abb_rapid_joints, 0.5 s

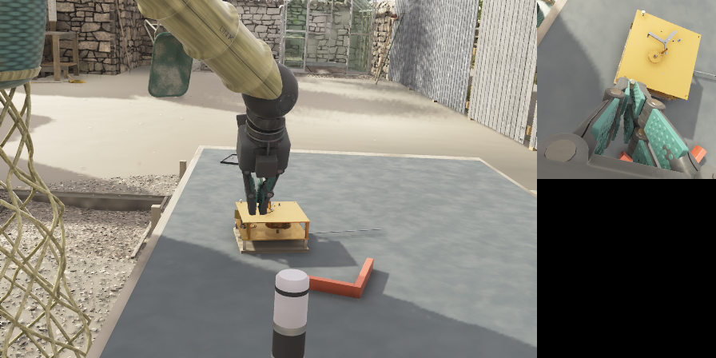R joints 88 34 59 101 -70 -41 116, 653 -16 120, -18 43 -89, 90 43 3, 6. Torso joints 823. Camera 915 -993 428, -23 94 -26, 97 25 5
MoveAbsJ [88.4,33.6,58.6,100.9,-70.2,-41.2,115.8], vmax, fine, tool0;
g_MoveTo 6.1;
Set_torso [822.8];

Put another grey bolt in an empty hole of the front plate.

MoveAbsJ [85.1,33.6,59.2,98.5,-67.8,-40.9,112.6], vmax, fine, tool0;
g_MoveTo 0.0;
Set_torso [820.2];
